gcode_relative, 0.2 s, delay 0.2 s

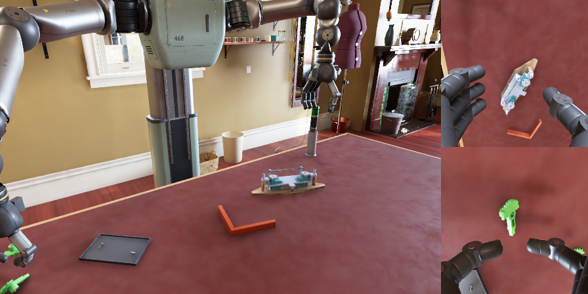R 462 -639 817, -1 0 -100, -74 -68 1, 25, tips 0 -22 129, 23 100 132, 0 21 130, -23 103 129. L 469 319 1031, 3 -5 -100, 100 0 3, 70, tips 0 44 145, 23 -43 146, 0 -44 147, -23 -43 147. Base. Camera 1122 -517 1256, -79 50 -35, 54 84 -2

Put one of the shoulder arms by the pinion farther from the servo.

T1 G91 G1 X1.1 Y0.9 Z-18.1 A0.0 B0.0 C0.0 S25.2
